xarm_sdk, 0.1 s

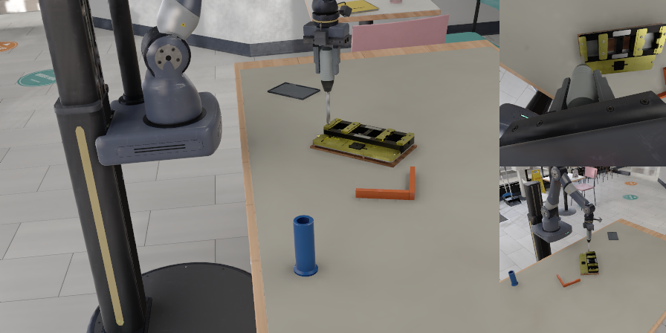R 470 75 200, 0 0 -100, 86 -50 0, 38. Base. Camera 230 -1601 763, 1 90 -44, 100 -5 -8
arm.set_servo_cartesian([470.3, 75.3, 199.9, -179.9, 0.2, 59.9])
arm.set_gripper_position(291)
base.move(0.0, 0.0, 0.0)

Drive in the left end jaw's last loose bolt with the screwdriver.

arm.set_servo_cartesian([469.7, 75.4, 195.8, -179.7, 0.0, 59.8])
arm.set_gripper_position(0)
base.move(0.0, -0.1, 0.0)
